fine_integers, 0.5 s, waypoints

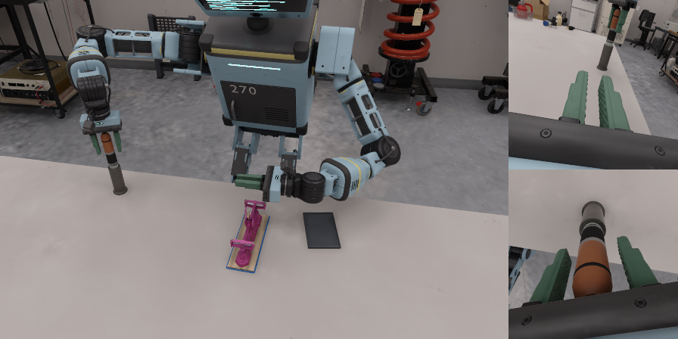R 432 -410 173, 0 1 -100, 46 -89 -1, 53. L 473 36 161, 8 -100 0, -100 -8 1, 14. Base. Camera 1321 291 861, -78 -20 -60, -24 97 0
43183,-41027,17278,-30434,-7381,-103,5289,47321,3561,16116,12743,-11634,12655,1406,0,0,0

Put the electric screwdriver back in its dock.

43172,-41020,18161,-30452,-7398,-105,6015,47318,3562,17027,12717,-11609,12675,1406,-1,2,4
